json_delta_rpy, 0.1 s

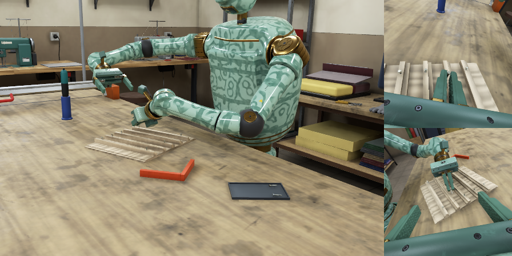R 527 -274 167, 0 92 -40, 100 0 0, 110. L 530 -111 62, 8 -86 -51, -100 -8 -1, 6. Base. Camera 1206 1175 439, -57 -78 -26, -81 58 2

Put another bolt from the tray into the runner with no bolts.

{"left": {"position": {"x": 0.6, "y": 0.2, "z": -1.5}, "grip": 0.00}}
